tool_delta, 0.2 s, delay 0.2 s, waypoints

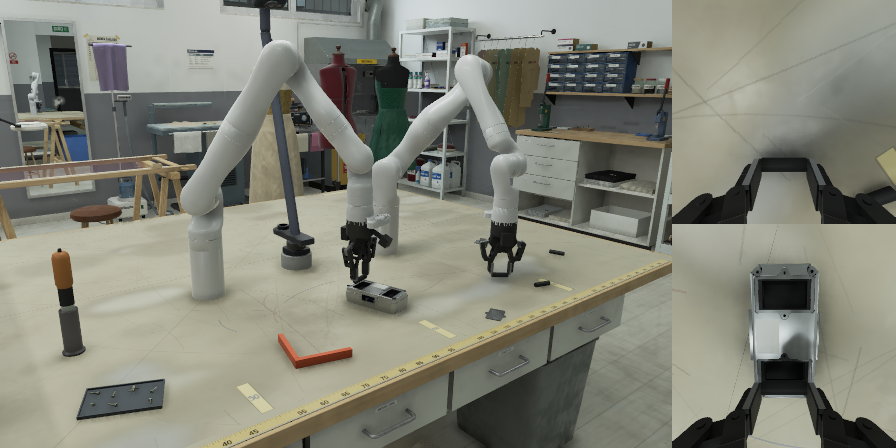R 66 513 1388, 1 100 2, -60 2 -80, 47. L 501 558 1537, 0 100 0, 100 0 -4, 47. Camera 599, 0 27 96, 100 0 0

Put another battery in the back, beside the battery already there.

R499501510508500500490 L500500500500500500491
